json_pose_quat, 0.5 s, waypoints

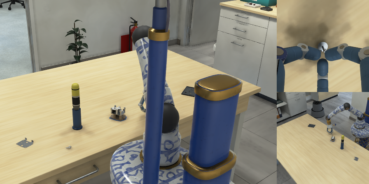R 438 -244 29, -5 21 -98, 89 45 6, 8, tips 0 -12 132, 10 6 132, -11 6 132. Base. Camera -746 758 884, 71 -56 -43, -61 -79 3
{"arm": {"position": [0.438, -0.244, 0.029], "rotation": [0.075, -0.517, -0.849, -0.079], "gripper": 0.008, "thumb": [0.000, -0.012, 0.132], "index": [0.010, 0.006, 0.132], "middle": [-0.011, 0.006, 0.132]}, "base": [0.000, 0.000, 0.000]}

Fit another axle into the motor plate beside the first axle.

{"arm": {"position": [0.437, -0.243, 0.025], "rotation": [0.075, -0.514, -0.851, -0.079], "gripper": 0.011, "thumb": [0.000, -0.013, 0.133], "index": [0.011, 0.007, 0.132], "middle": [-0.012, 0.006, 0.132]}}
